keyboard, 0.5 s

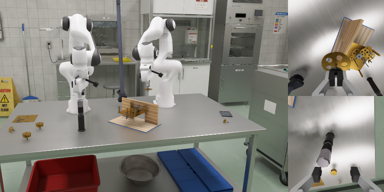R -375 414 1534, 0 100 0, -7 0 -100, 52. L 33 396 1763, 5 100 -3, -25 -1 -97, 3. Camera 663, 0 26 96, 100 -2 0

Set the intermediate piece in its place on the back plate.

L> a92 f50 s25 e6
